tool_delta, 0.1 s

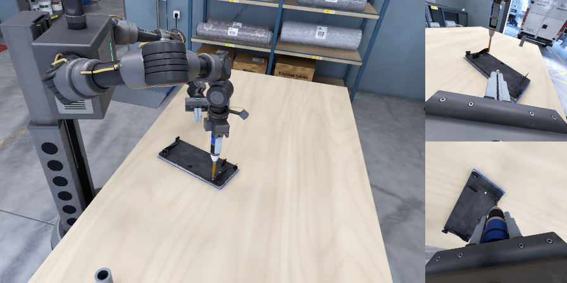R 49 638 849, 0 100 0, 26 0 -97, 35. L -21 711 1136, 9 22 -97, -100 0 -9, 2. Base. Camera 1575, 3 59 81, 100 -6 0

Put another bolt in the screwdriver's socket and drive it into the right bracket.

R500496480500500502490 L500500500500500500498 B500500500
